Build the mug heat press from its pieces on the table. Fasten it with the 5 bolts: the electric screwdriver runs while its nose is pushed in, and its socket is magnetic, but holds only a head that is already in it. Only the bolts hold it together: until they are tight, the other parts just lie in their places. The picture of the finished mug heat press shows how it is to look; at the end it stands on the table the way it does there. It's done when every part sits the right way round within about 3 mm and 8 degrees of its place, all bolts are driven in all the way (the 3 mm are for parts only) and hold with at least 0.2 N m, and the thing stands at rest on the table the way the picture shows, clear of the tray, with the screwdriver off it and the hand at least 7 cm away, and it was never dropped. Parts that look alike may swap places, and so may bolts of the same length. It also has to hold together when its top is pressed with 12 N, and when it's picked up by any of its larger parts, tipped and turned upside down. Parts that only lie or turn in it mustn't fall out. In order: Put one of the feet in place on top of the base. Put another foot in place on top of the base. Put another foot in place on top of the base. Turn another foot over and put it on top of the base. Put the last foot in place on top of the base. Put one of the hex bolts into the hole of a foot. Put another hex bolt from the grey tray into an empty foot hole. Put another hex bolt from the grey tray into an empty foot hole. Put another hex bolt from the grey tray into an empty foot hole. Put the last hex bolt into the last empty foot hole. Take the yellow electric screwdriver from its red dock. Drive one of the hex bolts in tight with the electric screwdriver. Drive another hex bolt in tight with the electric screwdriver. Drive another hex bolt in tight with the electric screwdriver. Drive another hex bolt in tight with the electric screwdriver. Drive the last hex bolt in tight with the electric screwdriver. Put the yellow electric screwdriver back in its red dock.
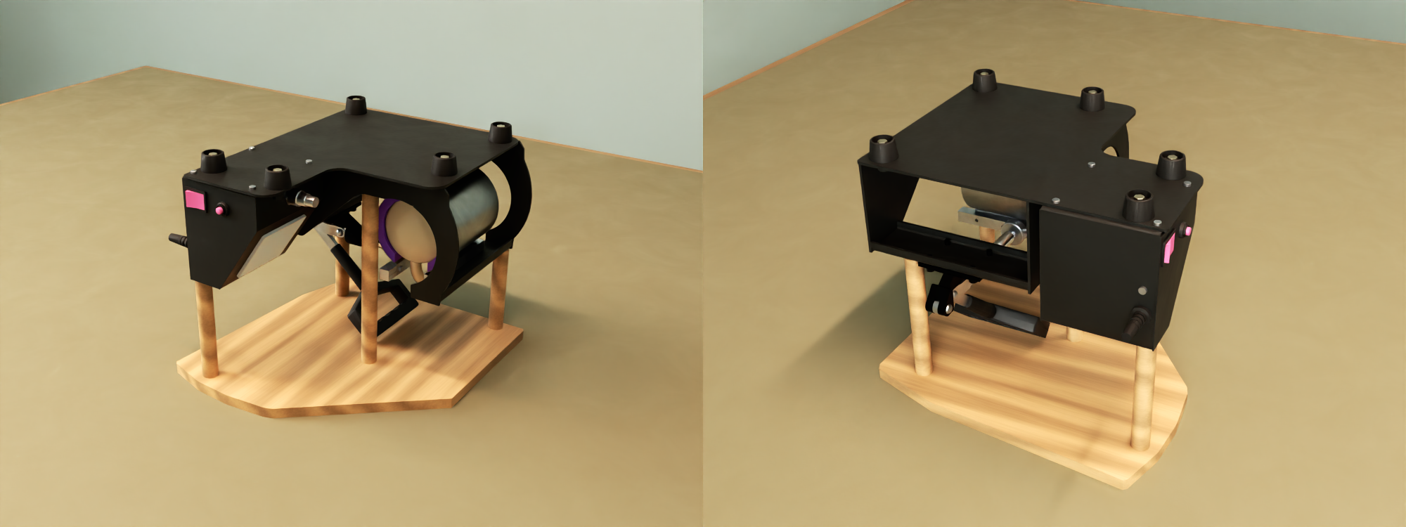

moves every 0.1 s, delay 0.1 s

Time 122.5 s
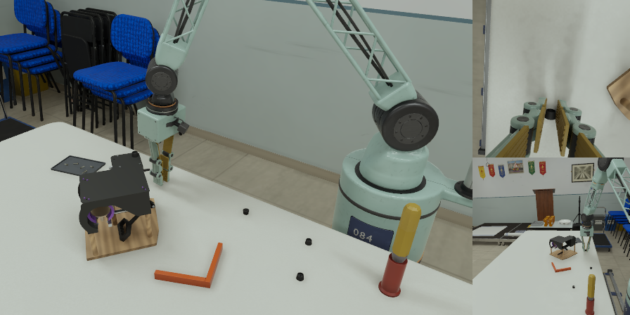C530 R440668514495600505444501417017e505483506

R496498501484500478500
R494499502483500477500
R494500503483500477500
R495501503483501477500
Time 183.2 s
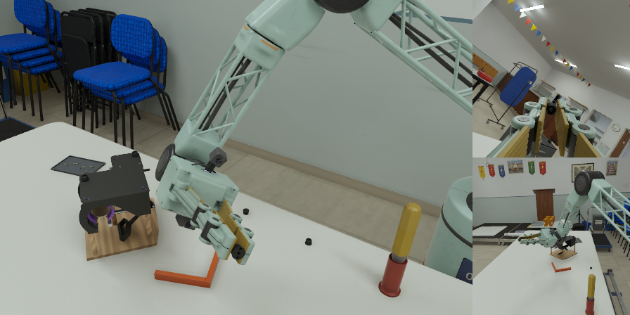C530 R497590350532478408414452482015e540514437

hold
hold
hold
hold
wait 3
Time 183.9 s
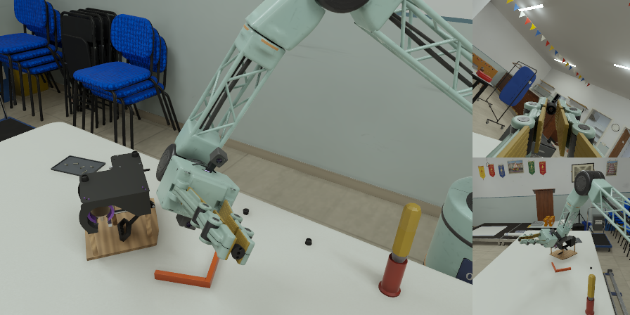C530 R497590350532478408414452481015e540514437

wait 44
R496499504
R489497510
R480494519502500501500
R472491527504500503500
R467489534509499506500
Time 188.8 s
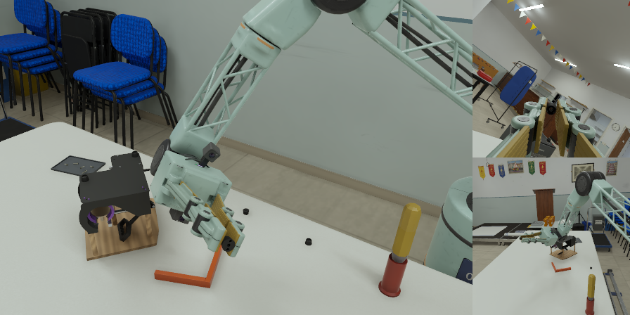C530 R491588356533481408415451480015e539515442

R463489537513498508500
R462489537517498511500
R461491536520498513500
R462492536522498514500
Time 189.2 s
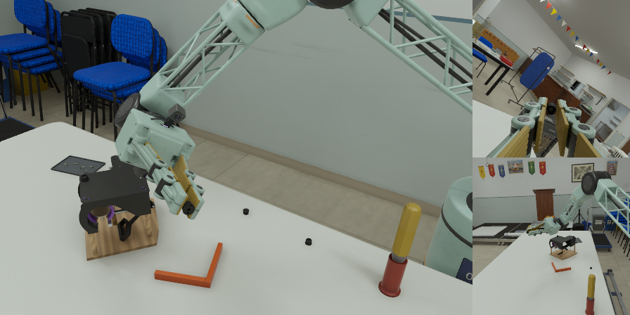C530 R475584372540505408424446464015e540514452

R461494536523498514500
R461496537523497514500
R461498538523497515500
R462502538522497515500
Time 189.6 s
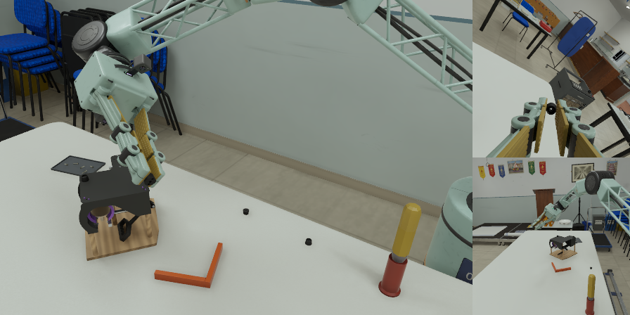C530 R458582388541543419438448441015e538516455

R462506538522496515500
R462512537523496515500
R463518535523496515500
R465523534523496515500
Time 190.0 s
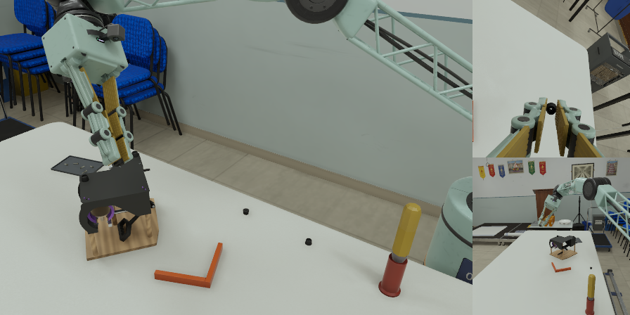C530 R442585404533574441453458422015e532526454

R465527534524495515500
R466531532525495515500
R467533530526495516500
R467534530525495516500
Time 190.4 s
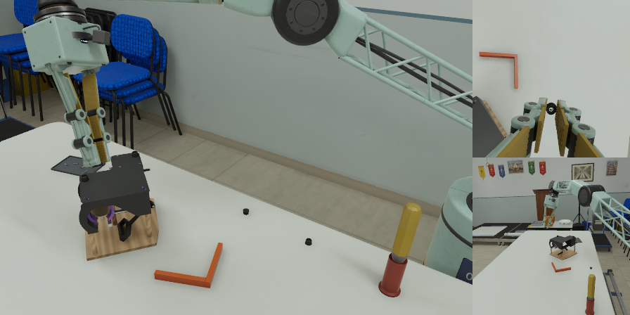C530 R427596419519593469465477409015e529532448

R467533530522496515500
R470534527518497512500
R475533523513497509500
R481530516509498507500
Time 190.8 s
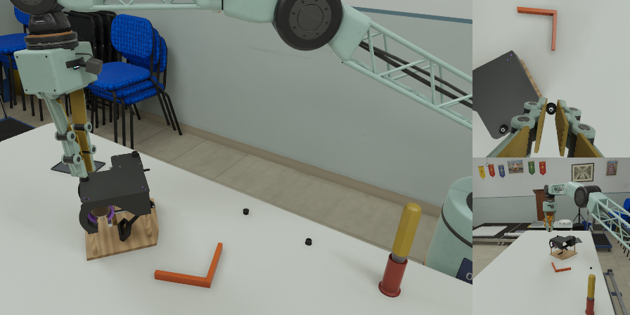C530 R415611431505600495473496404015e528533443

R489524509
R496515503
R499507500
hold
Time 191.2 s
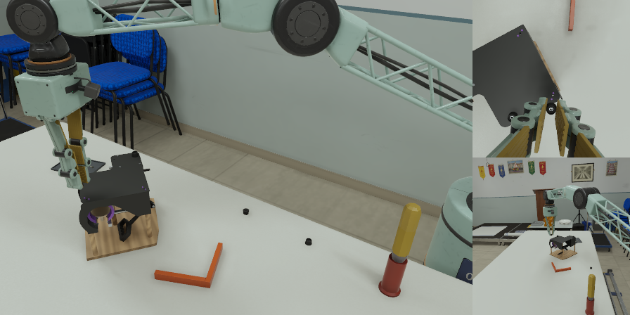C530 R411619435501600501474501403015e528533443

hold
hold
hold
hold
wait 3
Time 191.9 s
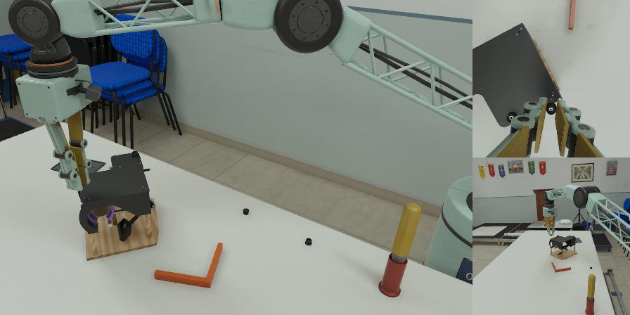C530 R411619435500600501474501403015e529533443

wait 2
R501501500
R505506498501500500500
R508510497502500500500
R507513497
R505512499
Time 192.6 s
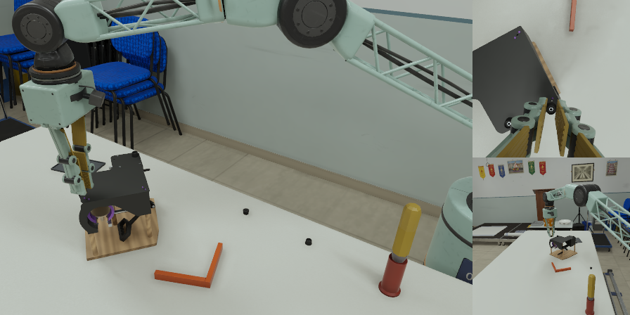C530 R413623434500600502474502403015e530529442

R503509500
R501504500
R500503500
R500503500501498500500
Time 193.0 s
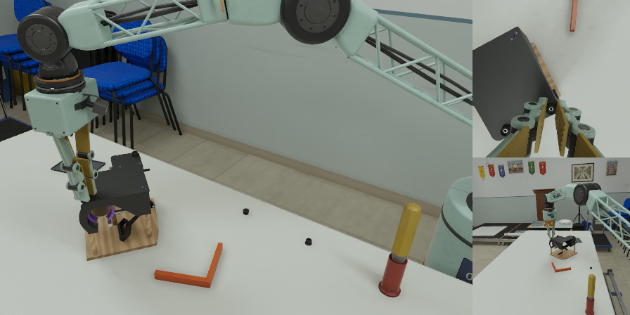C530 R414626434500600502474502403015e531529441

R499504499501491500500
R499503499500490500500
R500502499500500500500
R500502499500511500500
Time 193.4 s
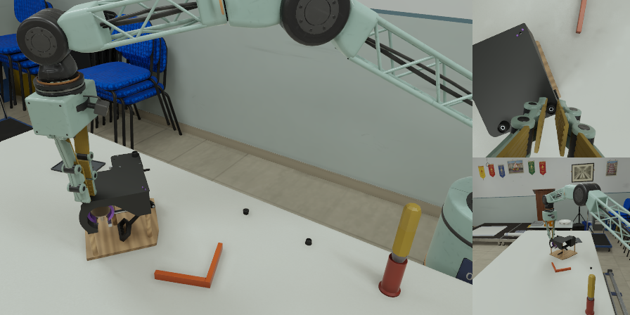C530 R414627433500600503481503402015e531529441

R500502500500515500500
R500502500499512500500
R500502500499501500500
R500502500500490500500
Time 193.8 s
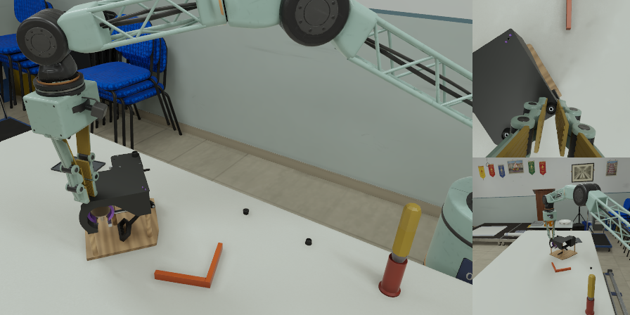C530 R414627434500600503469503405016e531529441

R500501500500485500500
R500501501500488500500
R500501501500499500500
R499502500500510499500
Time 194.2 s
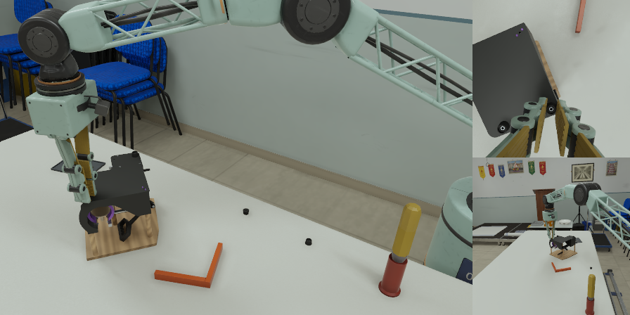C530 R414627434500600502481502402016e531528441

R499502500500516499500
R499502500500513500500
R500502500501501501500
R501502500501492501500
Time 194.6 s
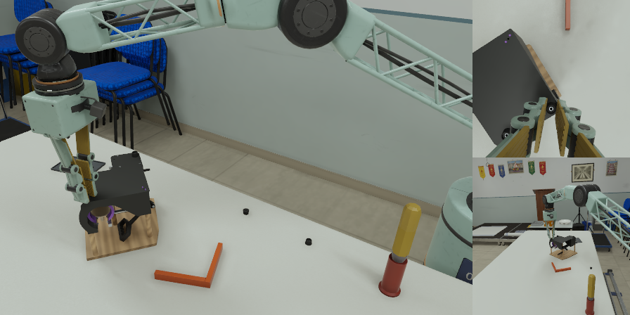C530 R414627434500600503468503405016e530529441

R500502500500492500500
hold
R500502500
hold
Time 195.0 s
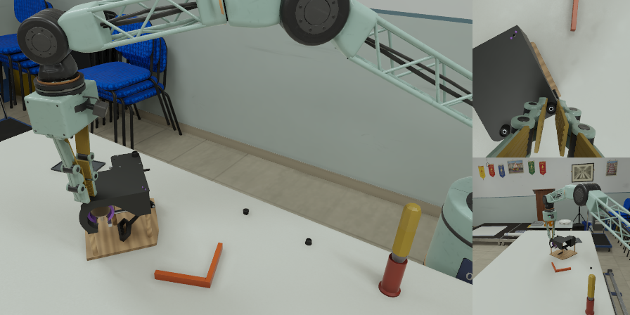C530 R414627434500600503474502403015e531529441

hold
R500502500500500499514
R500502500500500499511
hold
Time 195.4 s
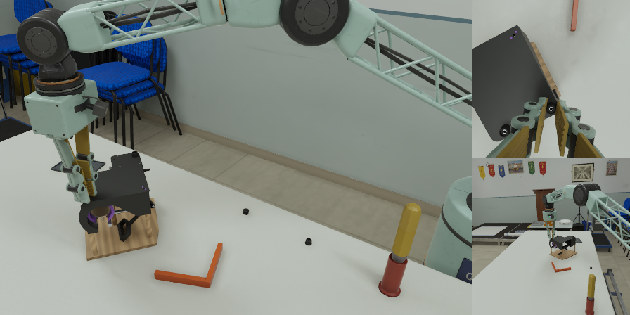C530 R414627434501600503474503403017e530530441

hold
hold
hold
R500499500500500500503
R500494500
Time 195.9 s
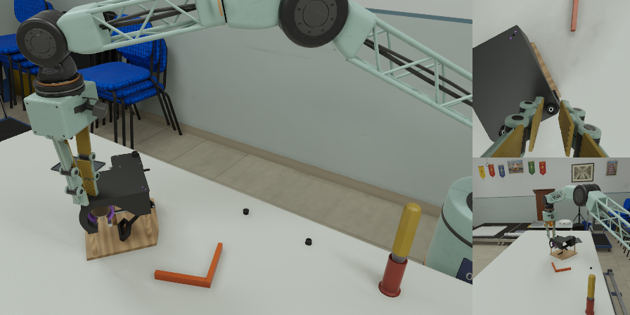C530 R414627433501600503475503403027e530530441

R500487500
R500482500
R500481500
R500487500
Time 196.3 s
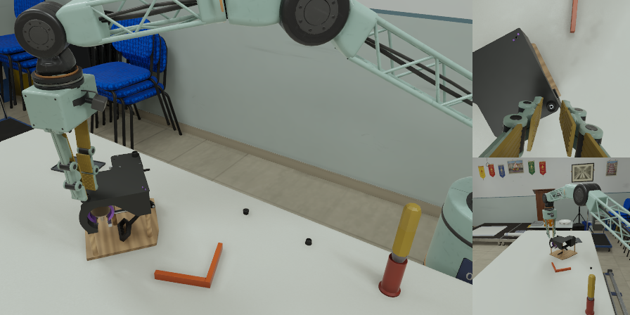C530 R414622433500600503475503403030e531528441

R501494500
hold
hold
hold
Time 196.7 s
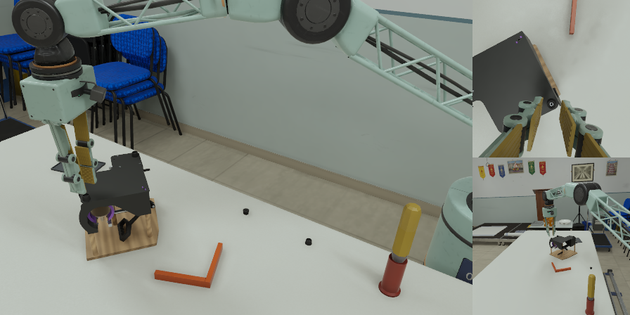C530 R414619433501600503475503403030e531528441

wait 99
R500499500
R502492502
R507483505
R519477512500501500500
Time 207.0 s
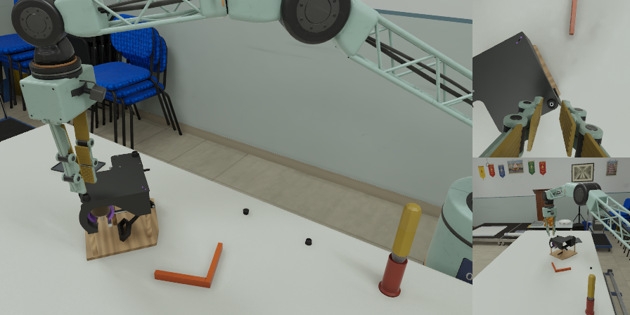C530 R414617434501600503475503403030e532526442

R530477518500502500505
R538479524500502500500
R541481526500503500500
R542485528500504500500
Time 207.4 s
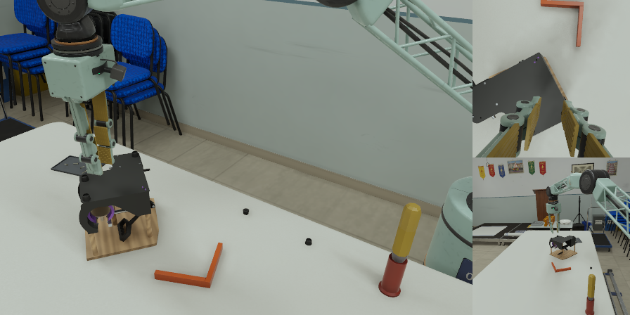C530 R427609442500600503472503404035e547504447

R542486527500505499500
R543490527500505498500
R544494528500505498500
R544500528500505498504
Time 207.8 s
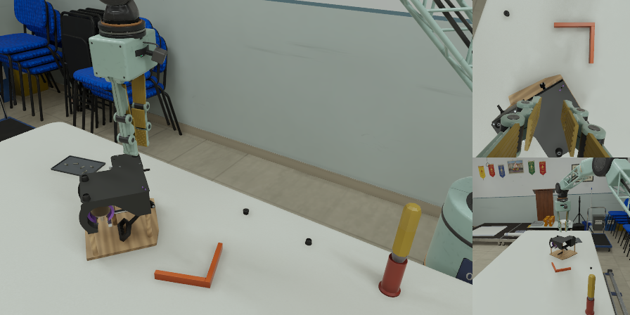C530 R446604454499600502465502406035e563487454

R543507528500505498500
R539517526500505498500
R536526524500505498500
R533533522500505498500
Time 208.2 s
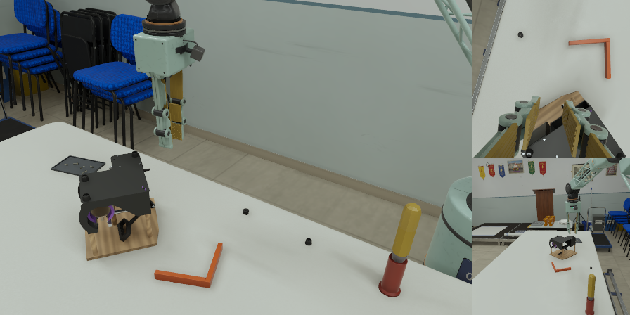C530 R463609466499600501458501409039e574478459

R530537520500505499500
R528540518501505499500
R526542516501505499500
R525543515500505499500
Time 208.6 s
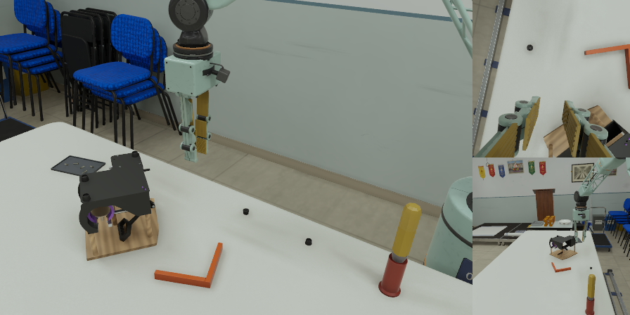C530 R476625474500600501452501412039e575477464

R524543515500505499500
R522544514500505500500
R521543514501504500500
R519540513501503500500
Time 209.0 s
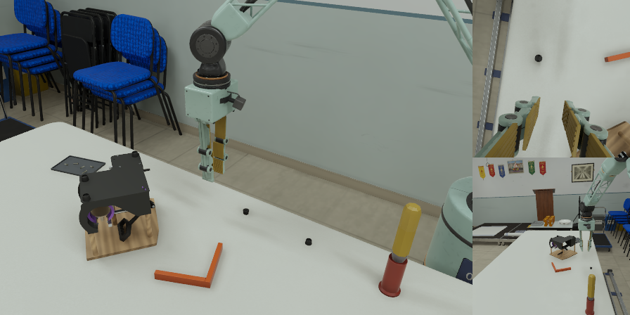C530 R486644480500600500445500416039e572480468

R515537509
R510528506
R505519503
R502509501
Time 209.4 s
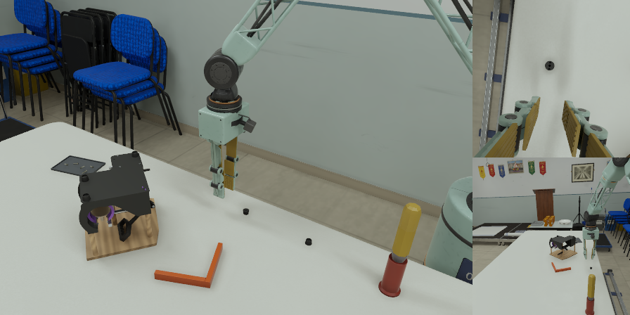C530 R491658484500600501444500417039e567485471

R500503500
hold
hold
hold
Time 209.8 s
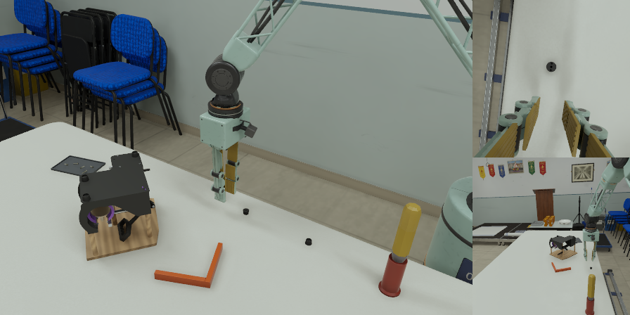C530 R491660484500600501444501417039e567485471

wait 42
R503501499500500501497
R509502496501500502500
R515503493503500504493
R518505490505500506500
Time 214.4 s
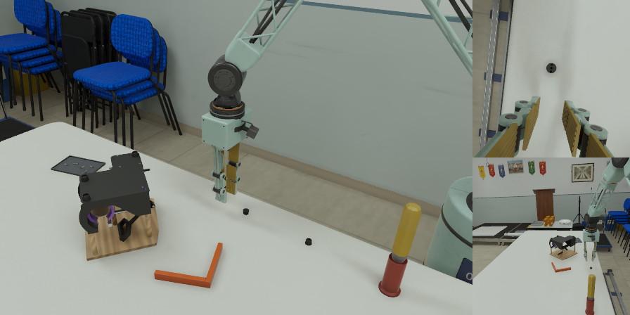C530 R494660483498600502444501417031e569483469

R520505489506500508496
R520505489505500508500
R521505489504500506500
R520506489
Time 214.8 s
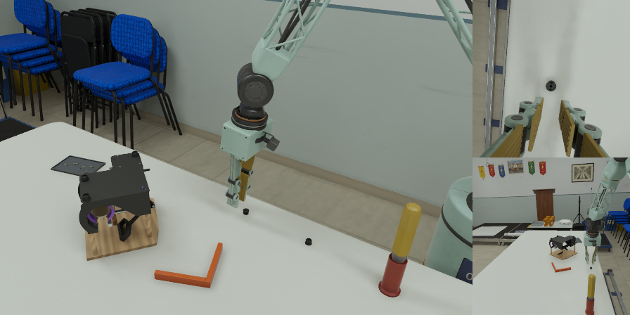C530 R502663479487599509444500417028e575478464

R519507489
R514511493
R509512496
R504509498
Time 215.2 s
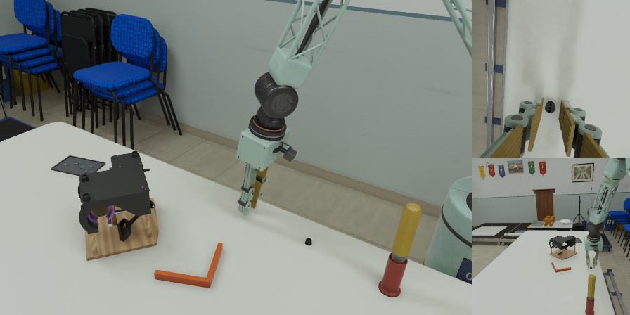C530 R509666475485598511444500417028e574478462

R501505499
R500503500
R499502500
R500501500
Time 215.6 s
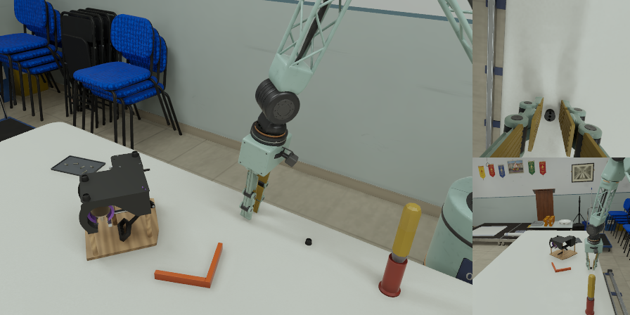C530 R510668475486598510444501417028e573479462

hold
R500500500500500500486
hold
hold
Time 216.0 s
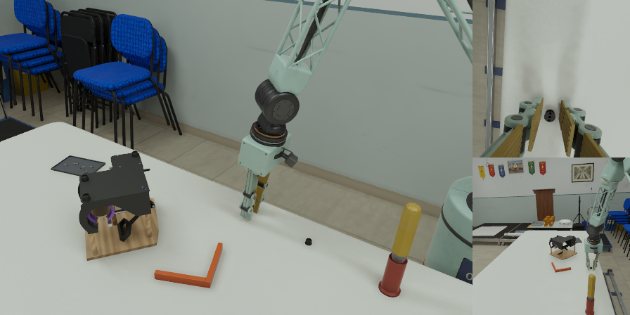C530 R509669475486598510444501417017e573479462

hold
hold
R500500500500500500496
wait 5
R500499502499500498500
R499498502497500495500
R498498501495500492500
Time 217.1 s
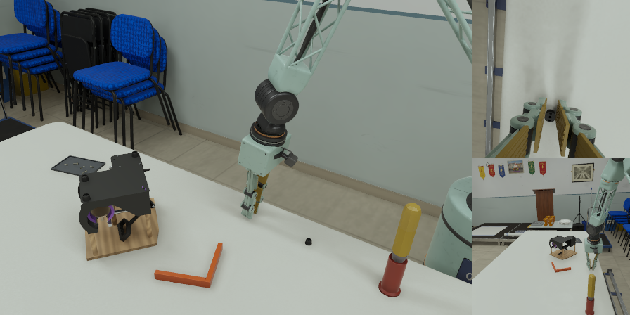C530 R509668475487599510444501417017e573479463

R497499501492500489500
R496498503489500484500
R494498503486500481500
R492498504485500481500
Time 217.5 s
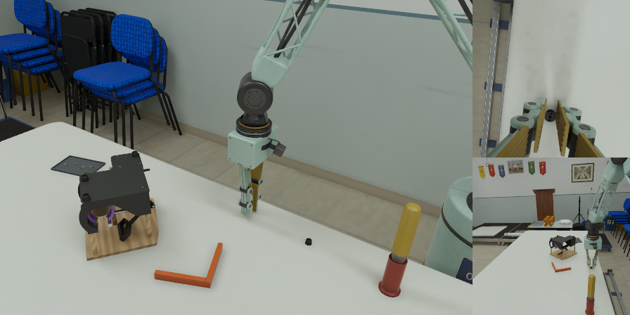C530 R508667476506600498444502417017e566485470

R492500505487500484500
R493502505492501491500
R495504504499501499500
R497505503506500508500
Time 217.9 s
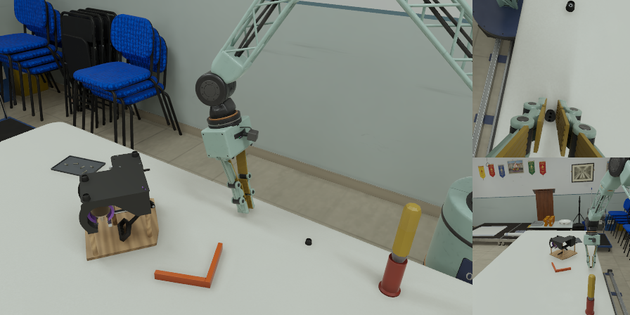C530 R505667478525596484444501417017e558495477

R498506502511500515500
R500507501514500519500
R502505500513500519500
R502502498508500510500
